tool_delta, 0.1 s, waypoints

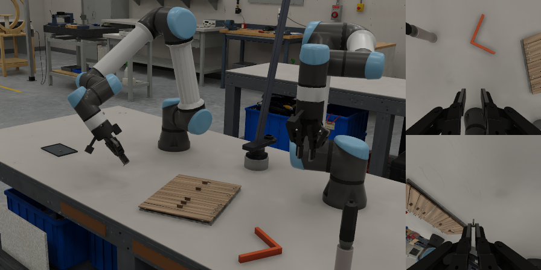R -277 601 1655, 58 81 -4, -38 32 87, 6. L 304 427 1272, 0 100 -2, -75 1 66, 28. Camera 698, 1 29 96, 100 -3 0

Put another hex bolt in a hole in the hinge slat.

R491454522501491500494 L500500500500500499500
